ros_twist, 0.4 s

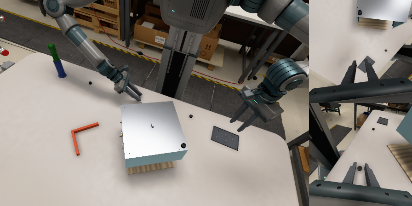R 294 -136 22, -16 69 -71, 98 22 -1, 32. L 469 333 278, 0 0 -100, -71 -70 0, 32. Base. Camera 932 75 805, -62 -11 -77, -32 94 13

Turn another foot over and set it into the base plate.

right_twist: {linear: {x: -0.002, y: -0.001, z: -0.002}, angular: {x: 0.00, y: 0.00, z: 0.00}}
right_gripper: {position: 0.032}
left_twist: {linear: {x: 0.000, y: 0.000, z: 0.000}, angular: {x: 0.00, y: 0.00, z: 0.00}}
left_gripper: {position: 0.032}
cmd_vel: {linear: {x: 0.000, y: 0.000}, angular: {z: 0.000}}
